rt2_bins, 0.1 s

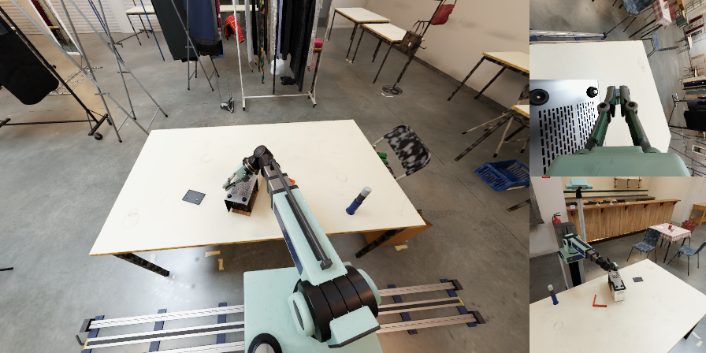R 528 299 978, -31 79 -53, 33 61 72, 6. Base. Camera 30 163 1658, 62 -5 -78, -9 -100 0

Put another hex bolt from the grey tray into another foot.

0 125 121 132 131 146 117 254 128 128 128
